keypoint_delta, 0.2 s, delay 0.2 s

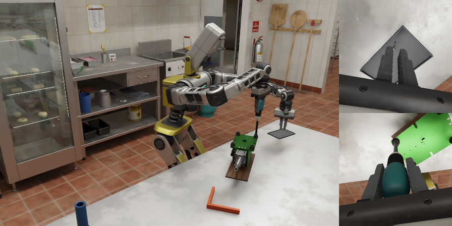R 457 525 1434, 0 100 0, -72 0 -70, 35. L 688 734 1667, 0 100 0, -87 0 50, 10. Base. Camera 798, 0 35 94, 100 1 0

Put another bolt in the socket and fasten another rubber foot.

R501506500492501493506500507 L506522512497499503504499497 B500500500
